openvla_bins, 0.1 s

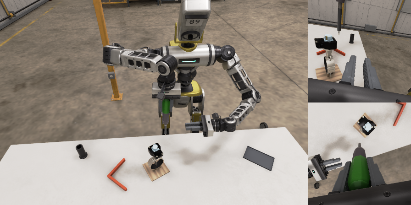R 51 26 783, 3 76 65, -100 -2 7, 30. L 175 126 949, -99 7 15, 8 -62 78, 16. Base. Camera 944, -3 -76 -65

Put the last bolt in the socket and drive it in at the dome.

121 135 122 128 134 133 2 143 125 123 121 127 120 38 128 128 128
